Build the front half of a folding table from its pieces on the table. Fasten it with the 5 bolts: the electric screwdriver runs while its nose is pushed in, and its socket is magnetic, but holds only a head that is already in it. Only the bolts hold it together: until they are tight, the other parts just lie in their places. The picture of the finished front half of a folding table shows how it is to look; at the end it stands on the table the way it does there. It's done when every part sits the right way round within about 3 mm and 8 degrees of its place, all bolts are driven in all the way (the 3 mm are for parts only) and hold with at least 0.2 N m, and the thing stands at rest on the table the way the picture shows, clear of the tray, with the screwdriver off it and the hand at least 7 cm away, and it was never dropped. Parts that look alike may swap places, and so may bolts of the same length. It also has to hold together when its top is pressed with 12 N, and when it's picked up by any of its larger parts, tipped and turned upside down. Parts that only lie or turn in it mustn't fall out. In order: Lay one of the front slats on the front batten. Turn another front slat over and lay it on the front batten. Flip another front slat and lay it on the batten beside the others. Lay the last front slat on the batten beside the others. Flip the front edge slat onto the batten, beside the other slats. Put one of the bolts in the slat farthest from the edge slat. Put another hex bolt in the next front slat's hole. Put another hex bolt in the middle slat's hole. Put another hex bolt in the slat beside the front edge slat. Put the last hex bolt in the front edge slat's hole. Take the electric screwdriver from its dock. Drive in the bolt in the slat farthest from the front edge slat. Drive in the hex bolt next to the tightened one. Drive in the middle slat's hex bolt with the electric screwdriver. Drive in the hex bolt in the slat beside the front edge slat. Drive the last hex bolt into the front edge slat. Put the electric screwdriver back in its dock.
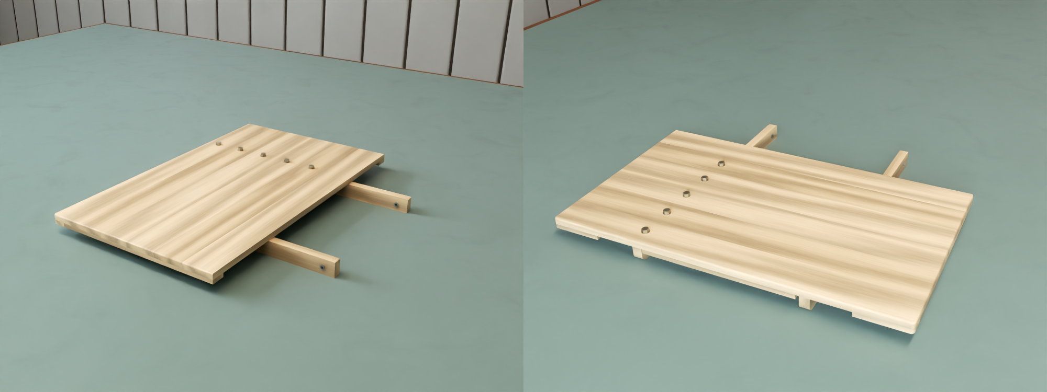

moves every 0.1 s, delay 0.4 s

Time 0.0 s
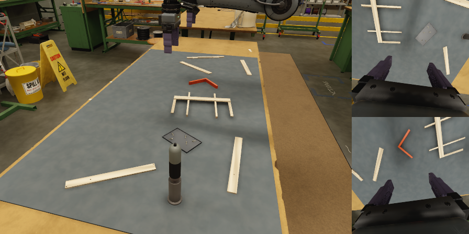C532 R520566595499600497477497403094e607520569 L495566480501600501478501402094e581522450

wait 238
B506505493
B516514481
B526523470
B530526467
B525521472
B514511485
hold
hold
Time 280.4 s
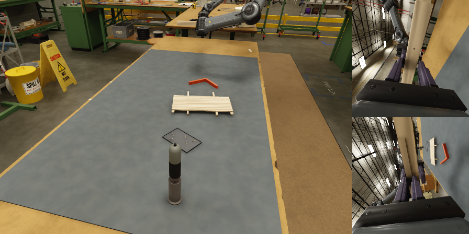C532 R546581693489503401500600503013e614537793 L546583690511499599502600501042e602552594

hold
hold
hold
hold
hold
R500500500500500500509
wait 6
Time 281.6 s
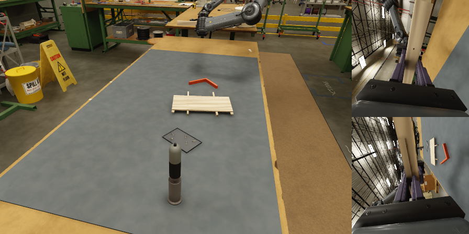C532 R546581693489503401500600503015e614537793 L546583690510499599503600501031e602552594

R500499502
R501499506500500500530
R502499513 L500500498
R502500519 L500500495
R502501522 L499499492
R502502521 L499499490
R501501513 L499499493
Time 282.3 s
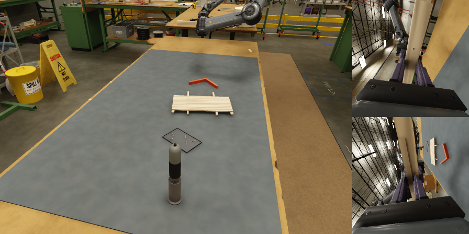C532 R547581695490503401500600503022e615536795 L546583690510499599503600501031e602552594

hold
hold
hold
hold
hold
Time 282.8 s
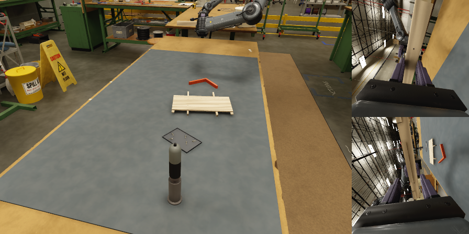C532 R548581705489503401500600503052e617534798 L546583686510499599503600501031e602552591

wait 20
L500503498498501504500
L499506496496501509500
L496511491494501516500
L495518486490502525500
L494521483488504531500
L495522481487506533500
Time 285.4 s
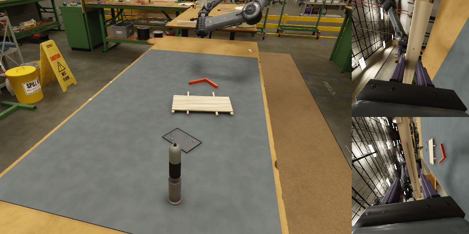C532 R548581705489503401500600503052e617534798 L545584685511503599496600498031e601551590

L494522480486509533500
L493522478486511533500
L492521478486513532500
L494522479486515531500
L494521479486517530500
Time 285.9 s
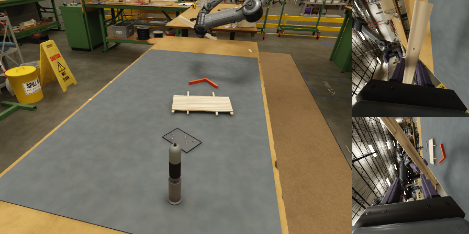C532 R548581704489503401500600503052e617534798 L543595676511532594442579480031e598544581

L494520478486519529500
L495520478486520528500
L495522477485522526500
L496522477485524524500
L494521476485525523500
